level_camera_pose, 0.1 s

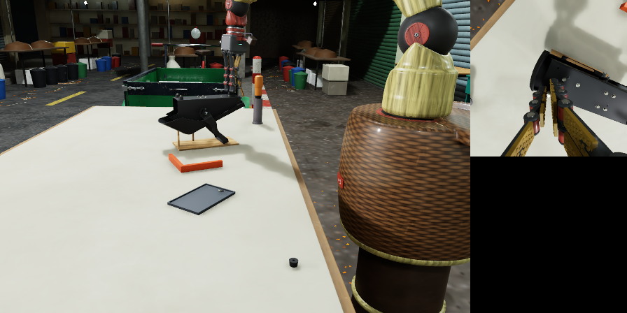R -10 199 1405, -6 100 -4, -66 -7 -75, 6. Base. Camera 400, 0 31 95, 100 -1 0
R498550601494600496434493425006 B500500500

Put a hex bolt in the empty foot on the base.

R498550601494600496434493425020
